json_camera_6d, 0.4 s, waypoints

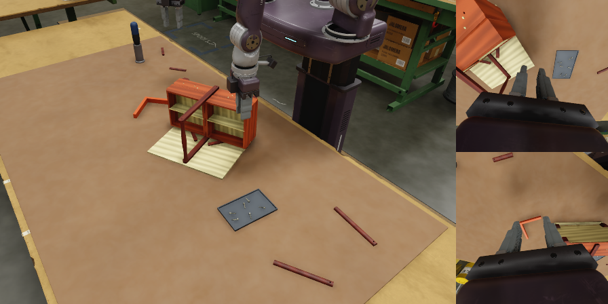R -212 -495 1387, 1 77 64, 95 19 -24, 45. L 44 -116 1037, 0 76 65, 36 61 -71, 22. Base. Camera 802, 0 -77 -64
{"right": {"position": [-0.212, -0.495, 1.387], "rotation": [0.311, -0.608, 0.731, 0.951, 0.193, -0.244], "gripper": 0.045}, "left": {"position": [0.044, -0.116, 1.037], "rotation": [0.934, -0.233, 0.271, 0.357, 0.608, -0.709], "gripper": 0.022}, "base": [0.000, 0.000, 0.000]}

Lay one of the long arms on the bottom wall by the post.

{"right": {"position": [-0.212, -0.496, 1.386], "rotation": [0.311, -0.608, 0.730, 0.950, 0.193, -0.243], "gripper": 0.045}, "left": {"position": [0.140, -0.002, 0.967], "rotation": [0.992, 0.081, -0.101, -0.130, 0.641, -0.756], "gripper": 0.022}, "base": [0.000, 0.000, 0.000]}
